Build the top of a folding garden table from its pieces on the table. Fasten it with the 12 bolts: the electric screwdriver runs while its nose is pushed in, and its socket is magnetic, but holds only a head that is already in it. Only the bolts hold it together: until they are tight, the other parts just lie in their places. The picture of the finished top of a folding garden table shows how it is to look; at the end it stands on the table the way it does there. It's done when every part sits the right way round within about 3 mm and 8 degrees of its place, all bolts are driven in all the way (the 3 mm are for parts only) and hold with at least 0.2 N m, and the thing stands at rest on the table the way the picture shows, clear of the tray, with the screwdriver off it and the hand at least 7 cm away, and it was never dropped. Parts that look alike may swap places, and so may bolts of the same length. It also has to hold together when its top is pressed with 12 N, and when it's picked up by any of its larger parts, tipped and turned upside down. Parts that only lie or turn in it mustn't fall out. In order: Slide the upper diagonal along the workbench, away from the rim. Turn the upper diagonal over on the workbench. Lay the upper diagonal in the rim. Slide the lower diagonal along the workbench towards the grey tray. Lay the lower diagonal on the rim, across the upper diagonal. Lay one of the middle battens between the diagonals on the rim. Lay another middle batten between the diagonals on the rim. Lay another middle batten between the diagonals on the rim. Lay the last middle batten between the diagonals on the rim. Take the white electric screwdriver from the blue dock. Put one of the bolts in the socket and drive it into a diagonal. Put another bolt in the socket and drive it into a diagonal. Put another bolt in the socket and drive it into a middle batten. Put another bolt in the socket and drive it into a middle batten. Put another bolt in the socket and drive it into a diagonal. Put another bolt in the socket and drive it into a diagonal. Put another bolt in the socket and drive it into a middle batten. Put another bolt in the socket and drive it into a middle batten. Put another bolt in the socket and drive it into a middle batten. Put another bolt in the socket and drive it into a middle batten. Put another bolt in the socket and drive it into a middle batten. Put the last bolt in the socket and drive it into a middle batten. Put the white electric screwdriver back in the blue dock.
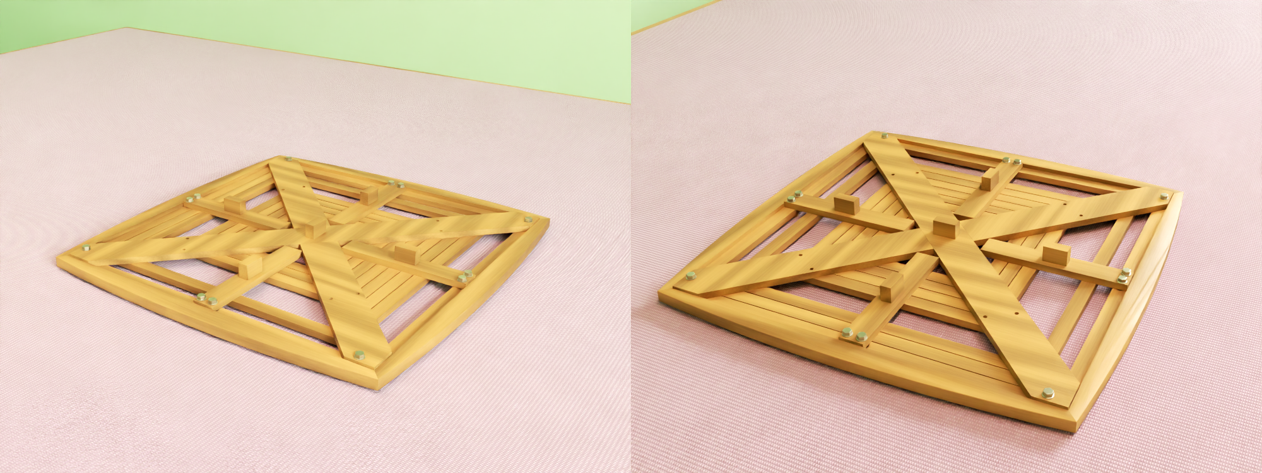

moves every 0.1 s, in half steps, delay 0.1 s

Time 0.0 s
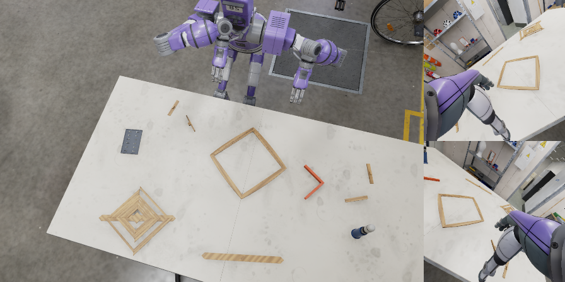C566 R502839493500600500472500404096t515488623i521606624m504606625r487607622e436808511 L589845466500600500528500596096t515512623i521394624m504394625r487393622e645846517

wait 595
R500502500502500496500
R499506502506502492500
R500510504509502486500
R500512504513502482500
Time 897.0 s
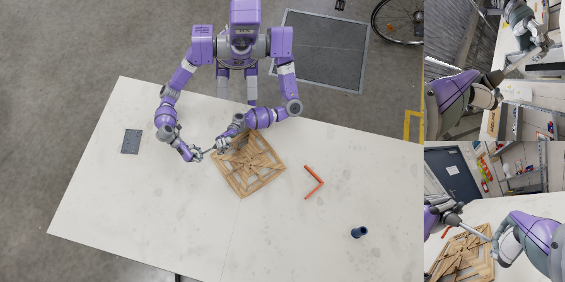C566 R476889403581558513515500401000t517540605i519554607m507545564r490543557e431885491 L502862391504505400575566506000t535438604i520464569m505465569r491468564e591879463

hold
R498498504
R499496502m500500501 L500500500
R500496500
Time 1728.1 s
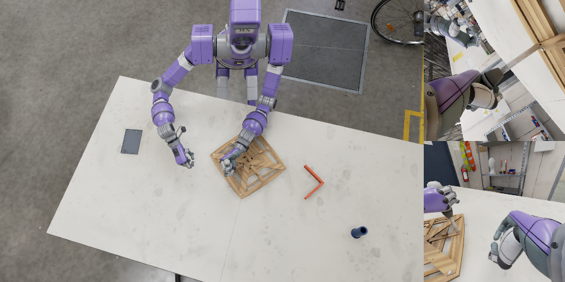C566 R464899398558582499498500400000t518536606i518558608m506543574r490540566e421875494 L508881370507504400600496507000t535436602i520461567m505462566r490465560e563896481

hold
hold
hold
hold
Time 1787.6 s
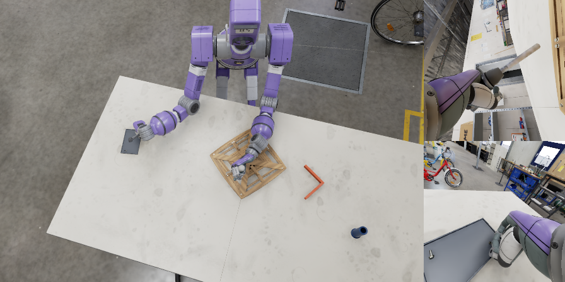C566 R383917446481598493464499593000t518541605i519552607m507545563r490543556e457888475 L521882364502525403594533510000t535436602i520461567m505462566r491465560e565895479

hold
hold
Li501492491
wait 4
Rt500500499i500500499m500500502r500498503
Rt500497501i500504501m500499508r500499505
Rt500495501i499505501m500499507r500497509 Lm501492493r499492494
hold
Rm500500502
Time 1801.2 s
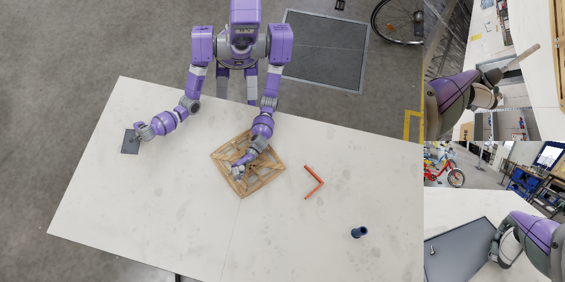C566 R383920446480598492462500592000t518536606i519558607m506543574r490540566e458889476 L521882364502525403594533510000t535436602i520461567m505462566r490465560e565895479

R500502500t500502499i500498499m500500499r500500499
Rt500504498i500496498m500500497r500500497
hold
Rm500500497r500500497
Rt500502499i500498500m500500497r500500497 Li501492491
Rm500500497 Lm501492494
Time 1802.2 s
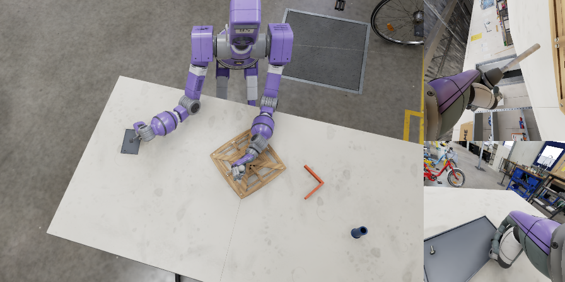C566 R383920446480598492462500592000t518540605i519554607m506543566r490540559e458889476 L521882364502525403594533510000t535436602i520461567m506462566r490465560e565895479

Rr500501498 Lr499493493
Rm500501498 Lm499493493
Rr500501499
Rm500501499
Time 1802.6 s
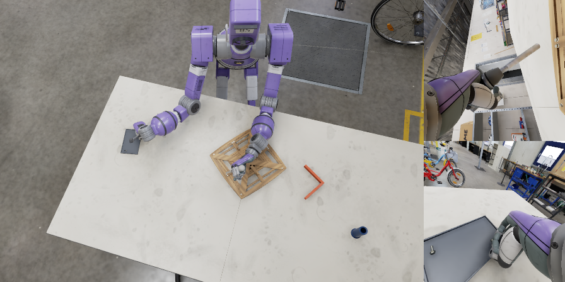C566 R383920446480598492462500592000t518540605i519554607m506544564r490541557e458889476 L521882364502525403594533510000t535436602i520461567m506463566r490465560e565895479

Rm500501499r500501499
Lm500492494
Ri500497499 Lr499492494
hold
Re505496494
Ri501497498
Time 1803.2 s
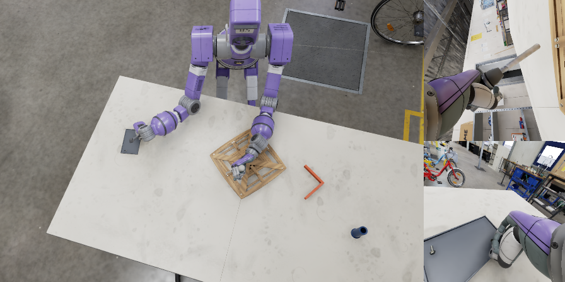C566 R383920446480598492462500592000t518540605i519553607m506545563r490543556e458888475 L521882364502524403594533510000t535436602i520461567m505462566r490465560e565895479

hold
hold
hold
hold
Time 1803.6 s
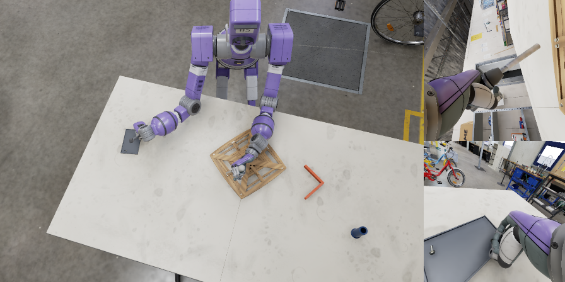C566 R383920446480598492462500592000t518540605i520553607m506545563r490543556e458888475 L521882364502525403594533510000t535436602i520461567m505462566r490465560e565895479

Lr500492494
hold
Rt500503500
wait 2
Ri500496498
hold
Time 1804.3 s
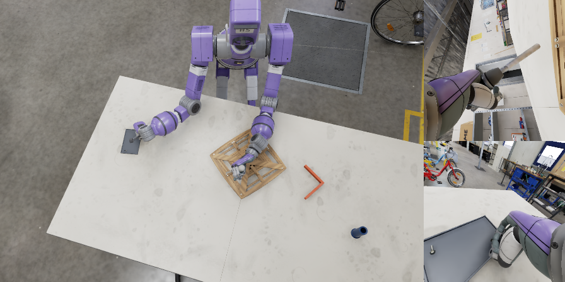C566 R383920446480598492462500592000t518541605i519554607m506545563r490543556e458888475 L521882364502525403594533510000t535436602i520461567m505462566r491465560e565895479

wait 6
Ri501496497
Lr499492494
hold
hold
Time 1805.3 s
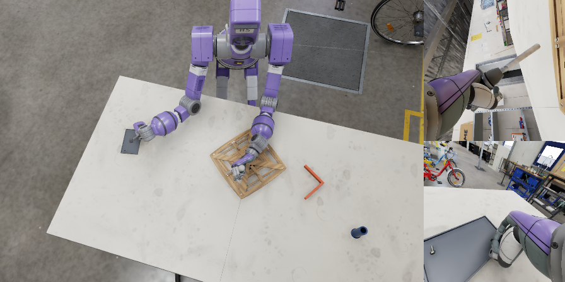C566 R383920446480598492462500592000t518541605i519554607m506545562r490543556e458888475 L521882364502524403594533510000t535436602i520461567m505462566r490465560e565895479

hold
hold
hold
Lm501492494
hold
hold
hold
Lm500492494
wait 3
Lm499492493
Rt501502500 Li501492490
hold
hold
Rt500501500
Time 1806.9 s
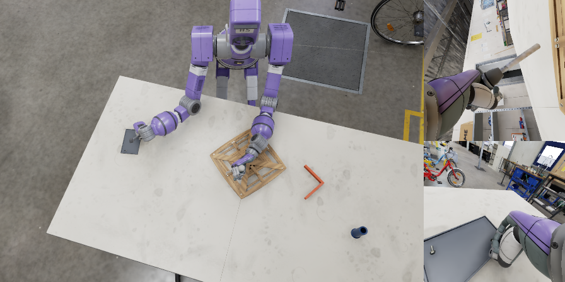C566 R383920446480598492462500592000t518540606i519553607m506545562r490543556e458888475 L521882364502524403594533510000t535436602i520462566m505462566r490465560e565895479

Rm500500501r500500501
Rm500499502r500500502
hold
Rm500500502
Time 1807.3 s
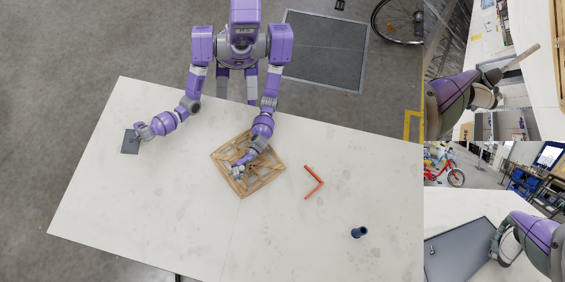C566 R383920446480598492462500592000t518540606i519553607m506544564r490543558e458888475 L521882364502524403594533510000t535436602i520462566m505462566r490465560e565895479

Rm500500501
hold
Li501492491m500492494
Lr499493493
hold
R501494498500498500500 L500494500
R503480495500496500500 L502486501e504498495
R507468486501488503500t500503498i500498500 L504476500497500505500
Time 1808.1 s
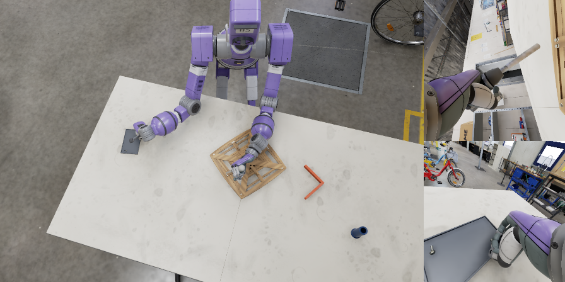C566 R383919446481598492461500592000t518540606i520552606m506544565r490543558e459888475 L521881364502525403594533510000t535436602i520462567m505462566r490465560e566895479

R517466473499478506500t500504498 L507472499496502509500e529498490
R499500502500500500500i500498500m500500499r500500499 L500500500502500501500e500500500
Lr499492494
Rt500504498m500501498
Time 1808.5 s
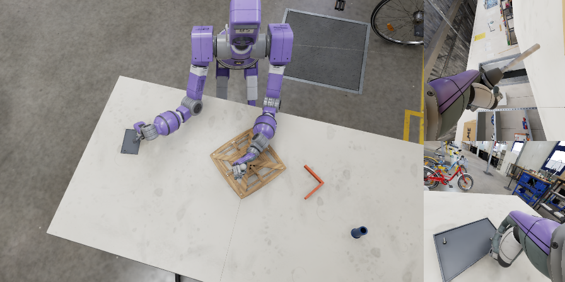C566 R385915443479597491455499589000t518541606i519552607m506544565r490543557e460889475 L522878363501523403593535509000t535436602i520462567m505462566r490465560e568895478

Ri500497499r500501499
hold
hold
hold
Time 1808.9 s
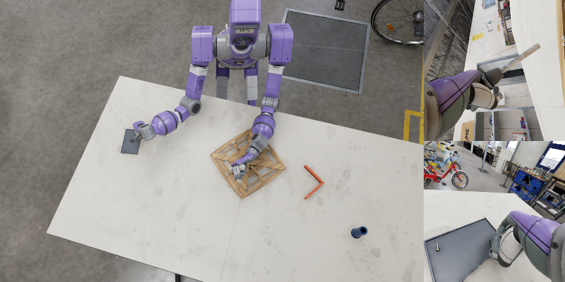C566 R384916444480598491458499591000t518541606i519552607m506545563r490543556e459888475 L521879364501524403593534510000t535436602i520462567m505462566r490465560e567895479

hold
hold
Lr500492494
Lm501492494
hold
Li500492491
hold
hold
Lm500492493
hold
Li501492491m499493493
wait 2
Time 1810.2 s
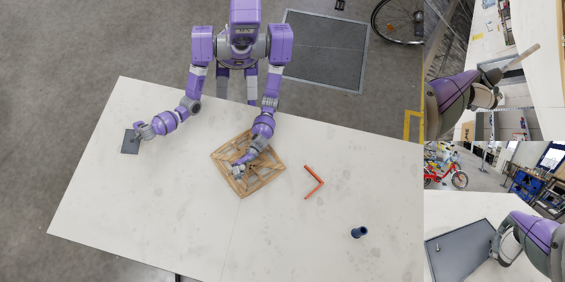C566 R384916444480598491458499591000t518541606i519552607m506545563r490544556e459888475 L521879364501524403593534510000t535436602i520461567m505462566r490465560e566895479

hold
Lm500492494r499492494
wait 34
Lr499493493
hold
hold
hold
hold
Li502492491
hold
Lr499492494
Li501492491
hold
hold
hold
Li500492491
hold
hold
Lm501492493
hold
hold
Lr500492494
Lm500492494
hold
Li501492491
hold
Lm499492493
hold
hold
hold
hold
hold
hold
Lm500492494r499492494
hold
hold
hold
Rt500501499i500500499m500500502r500499502
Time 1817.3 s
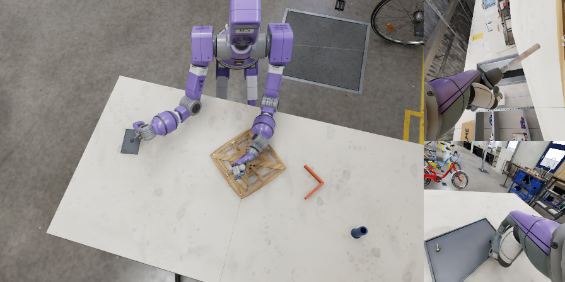C566 R384916444480598491458499591000t518541606i519552607m506545563r490544556e459888475 L521879364501524403593534510000t535436602i520461567m505462566r490465560e566895479

Rt500498500i500503500m500499507r500499505
Rt500495501i499506501m500499506r500496508
Rm500499508r500498507
Rr500499505
R500502500m500499504
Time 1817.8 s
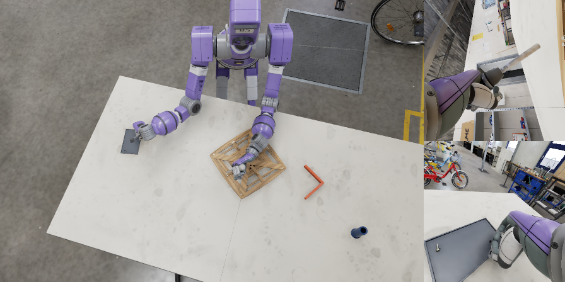C566 R384916444480598491458499591000t518537607i518557608m507544571r490540564e459888475 L521879364501524403593534510000t535436602i520461567m505462566r490465560e567895479

R498506504501498498500m500500502
R498510508501496498500
R498510508
R498510504498498499500
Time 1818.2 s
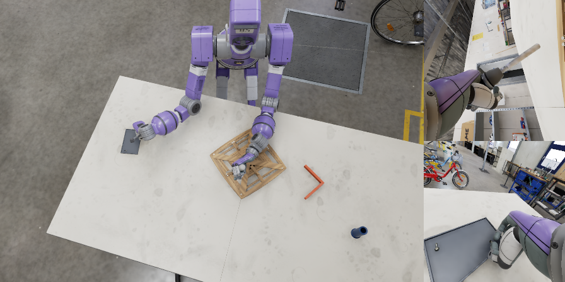C566 R384918445481598492456499590000t518536607i518558608m507543574r490541566e459889476 L521879364501524403593534510000t535436602i520461567m505462566r490465560e566895479

R500508500
R500506500
hold
R500502500
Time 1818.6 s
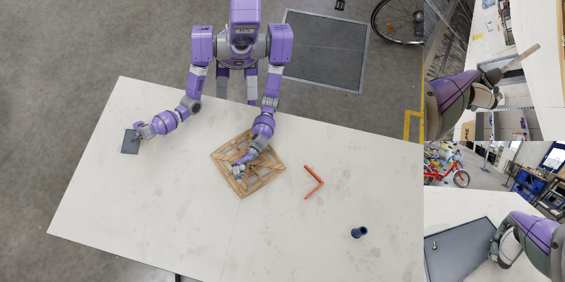C566 R383919445481598491456500590000t518536607i518558608m507543574r490541566e459889476 L521879364501524403593534510000t535436602i520461567m505462566r490465560e566895479

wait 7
R500502500
Rt500501499i500499499 Lm501493493
Rt500503498i501497498m500500499r500500499
Rt500504498i501496498m500500497r500500497
Rt500504498
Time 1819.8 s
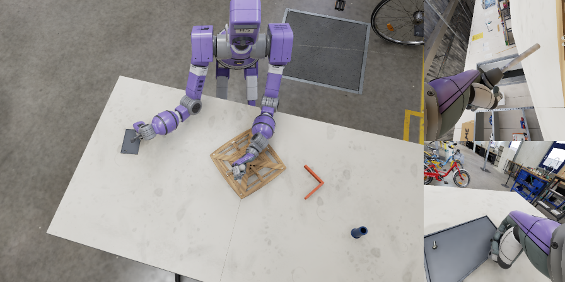C566 R383920445481598491456500590000t518538605i519556607m507543573r490541565e459889476 L521879364501524403593534510000t535436602i520461567m506463566r490465560e566895479

Rm500500497r500500497
Ri500498500m500500497r500500497 Lm500492493
Rt500502500m500500497
Rm500500497r500500497 Lm499492494
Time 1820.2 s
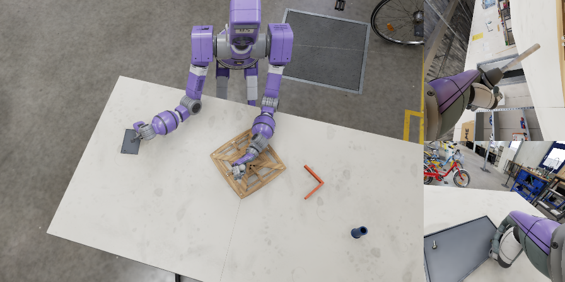C566 R383920445481598491456500590000t518541604i519554606m507544569r490541561e459889476 L521879364501524403593534510000t535436602i520461567m506463566r490465560e566895479

R500502500m500500497
Rm500500497r500501498
R498502499i500498500m500501498
R496502498
R493500497
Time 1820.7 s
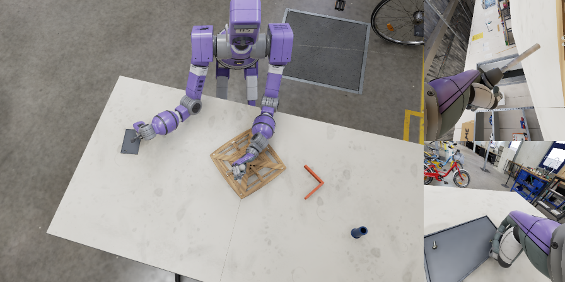C566 R383920445481598491456500590000t518541605i519553606m507544565r490542558e459889476 L521879364501524403593534510000t535436602i520461567m505462566r490465560e566895479

R491502496
R489502495
R489500495 Lr499493493
R487500494t500502500
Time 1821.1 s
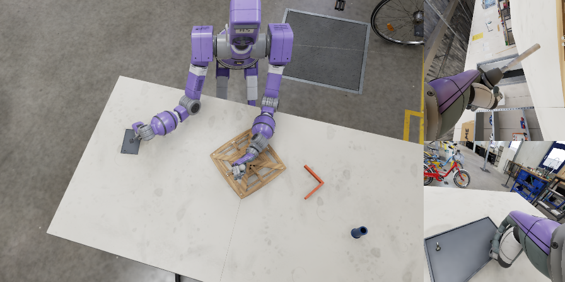C566 R382920444481598491456500590000t518541605i519553607m507544565r490542558e457888475 L521879364501524403593534510000t535436602i520461567m505462566r490465560e566895479

R486500493
R486500493t500503499i500497499r500501499
R487500494m500500499
R489498495t501503499m500500498r500501498
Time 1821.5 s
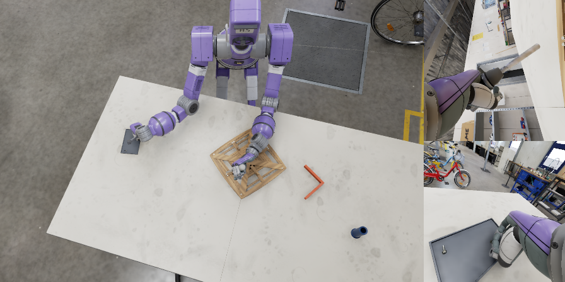C566 R379919443481598491456500590000t517541605i519553607m507544565r490542558e455886474 L521879364501524403593534510000t535436602i520461567m505462566r490465560e566895479

hold
Lr499492494
Rt501504498i501497498m500501499
hold
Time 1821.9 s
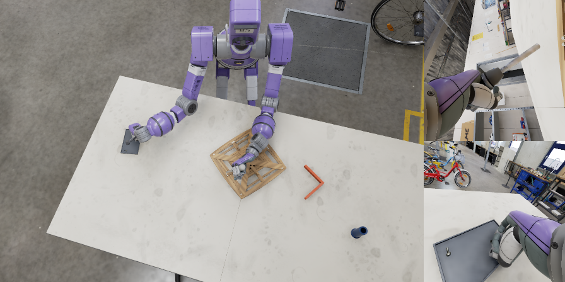C566 R378919443481598491456500590000t518541605i519553607m507544563r490543556e454886474 L521879364501524403593534510000t535436602i520461567m505462566r490465560e566895479

Re506496492
hold
hold
Lm501492493
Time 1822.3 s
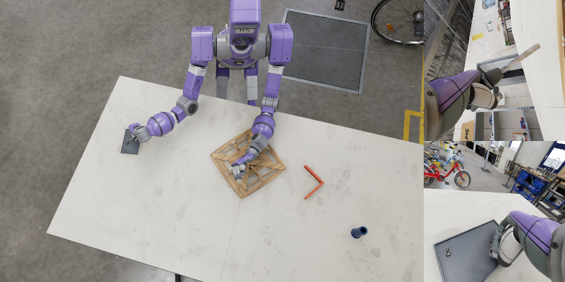C566 R378919442482598491456500590000t518542605i520553607m507545562r490543556e455885473 L521879364501524403593534510000t535436602i520461567m505462566r490465560e566895479

Rt500501499i500499499m500499503r500499502
Rt500497500i499502500m500498507r500499505
Rt500495501i499505501m499498511r500497507 Lr500492494
Rr500498507
Rm500499504r500499505
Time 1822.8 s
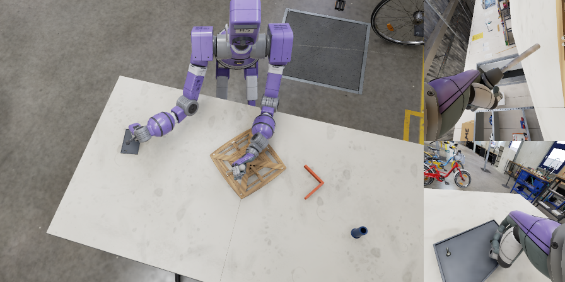C566 R378919443481598491456500590000t518538606i519556608m506543571r490540562e455885473 L521879364501524403593534510000t535436602i520461567m506462566r490465560e566895479

R500498500m500501502r500500503 Lm499492494
R502490501
R504482502500496500500
R508482506500488500500
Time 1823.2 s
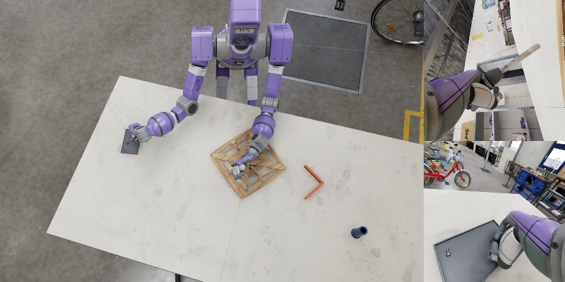C566 R378918443481598491456500590000t518537606i519558608m506543574r490540566e455885473 L521879364501524403593534510000t535436602i520461567m505462566r491465560e566895479

R512488512500482500500
R515492516500476500500
R515496514502472501500
R514498513502474501500
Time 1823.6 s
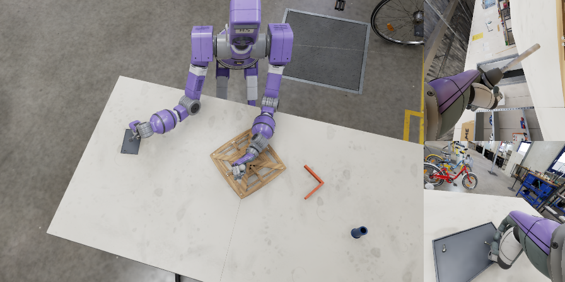C566 R381915445483598488443500582000t518536606i519558608m506544574r490540566e460891478 L521879364501524403593534510000t535436602i520461567m505462566r491465560e566895479

R511498510500482500500
hold
R501498503500498500500
Lr499492494
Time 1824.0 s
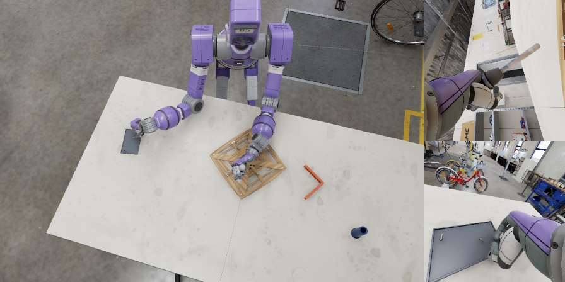C566 R382915446484598487434500575000t518536606i519558608m506544574r490540566e462893480 L521879364501524403593534510000t535436602i520461567m505462566r491465560e567895479

hold
R500500500
hold
Li500492491
hold
hold
Lm501493493
hold
Li501492491
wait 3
Lm500492493r499493493
hold
Lm499492494
hold
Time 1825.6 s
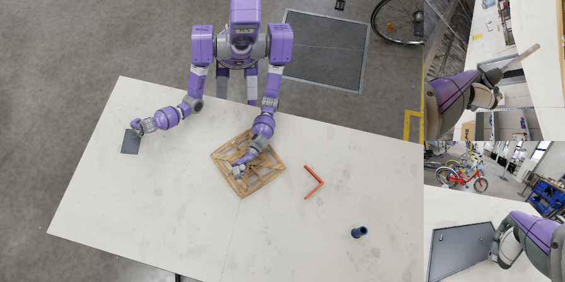C566 R382915446484598487435500576000t518536606i519558608m506544574r490540566e462893480 L521879364501524403593534510000t535436602i520461567m505462566r490465560e566895479

hold
hold
Lr499492494
hold
Li501492491
hold
hold
hold
Lr500492494
hold
hold
Lm500492493
hold
hold
hold
hold
hold
Lm501492494
hold
hold
hold
hold
Lm499492493
hold
hold
Lr499493494
hold
hold
hold
hold
hold
hold
hold
Lm500492494
hold
hold
hold
hold
hold
hold
hold
hold
hold
hold
hold
hold
hold
hold
hold
hold
hold
hold
hold
hold
Lm500493493
hold
hold
hold
hold
hold
hold
hold
hold
Lm500492494
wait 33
Lr500492493
hold
hold
hold
hold
hold
hold
hold
hold
hold
Lr499492494
hold
hold
hold
hold
hold
hold
hold
hold
hold
hold
hold
hold
hold
hold
hold
hold
hold
hold
hold
hold
Lr499492494
hold
hold
hold
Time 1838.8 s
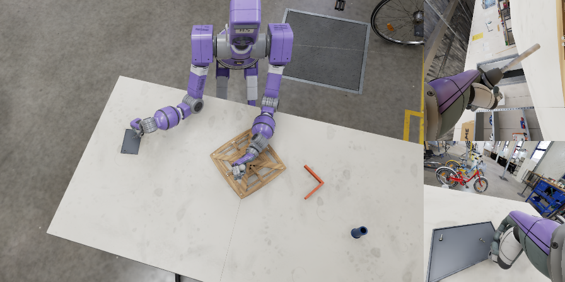C566 R382915446484598487435500576000t518536606i519558608m506544574r490540566e462893480 L521879364501524403593534510000t535436602i520461567m505462566r490465560e566895479

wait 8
Lm499493493
hold
R498500499500498500500
R490504493500492500500
R476508484500486500500
R474512481500484500500
R479514483500486500500 Lm500492494
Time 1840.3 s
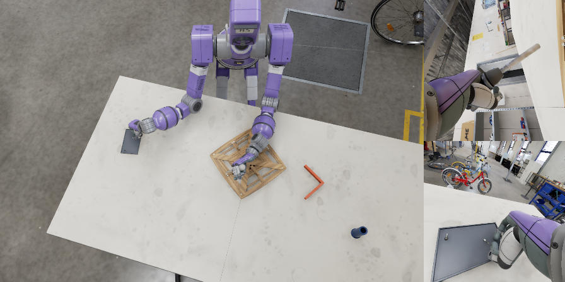C566 R379916444485598486430500571000t518536606i519558608m506544574r490540566e460893480 L521879364501524403593534510000t535436602i520461567m505463566r490465560e567895479

R489516490500490500500
R495516497
hold
R500504500
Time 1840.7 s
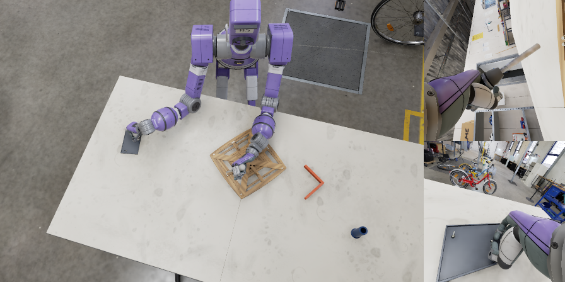C566 R377919443486598485426499567000t518536606i519558608m506544574r490540566e458893481 L521879364501524403593534510000t535436602i520461567m505462566r490465560e567895479

hold
hold
Lm501492493
hold
hold
R500502500
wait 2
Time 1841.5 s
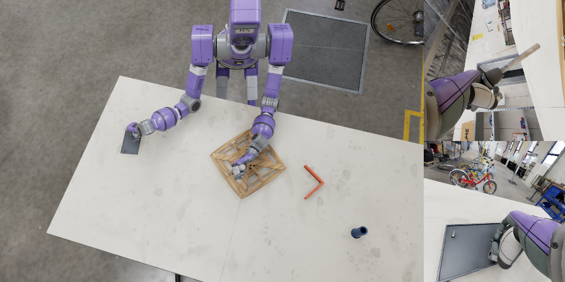C566 R377920442486598485426500567000t518536606i519558608m506544574r490540566e458893481 L521879364501524403593534510000t535436602i520461567m506462566r490465560e566895479

Ri500499500
Rt500503499i500497499m500500499r500500499 Li501492490m499492494
R500502500t500505498i501495498m500500497r500500497
hold
Rt500502499m500500497r500500497
Rt500502499i500498499m500500497r500500497
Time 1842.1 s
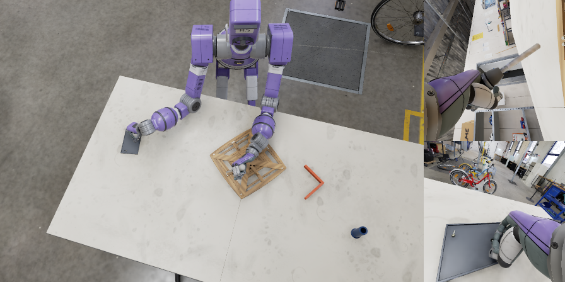C566 R377920442486598485426500567000t518540605i519554607m506544571r490540563e458893481 L521879364501524403593534510000t535436602i520462566m505462566r490465560e566895479

R499502502m500500497
Rt500503499i500497499m500500497r500500497
Rm500500497r500500497
Rm500500497
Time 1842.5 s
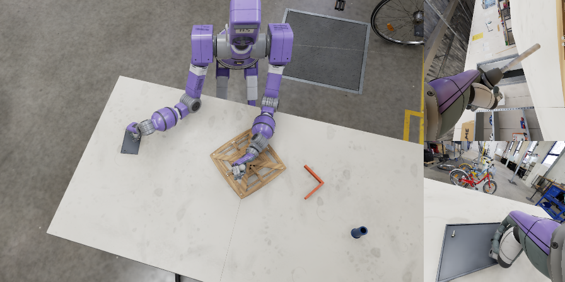C566 R377920443486598485426499567000t518540605i519554607m506544567r490540559e458893481 L521879364501524403593534510000t535436602i520462566m505462566r490465560e566895479

R500502500m500500497r500501498
Rm500500497
Rm500501498r500501499 Lm500492493
Rm500501498r500501499
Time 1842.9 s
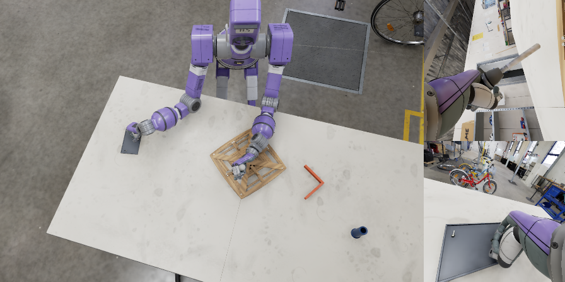C566 R377920443486598485426499567000t518540605i519554607m506545563r490542557e458893481 L521879364501524403593534510000t535436602i520462566m505462566r490465560e566895479

hold
Rr499501499
Rr499501499
Re512496488 Li500492491
Lm501492494
hold
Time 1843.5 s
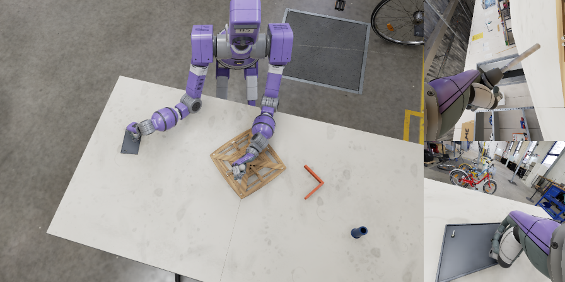C566 R377920443486598485426500567000t518541605i519554607m506545563r489543556e460892480 L521879364501524403593534510000t535436602i520462567m505462566r490465560e566895479

Li501492491
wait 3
Lm499492493
hold
Lr500493493
hold
hold
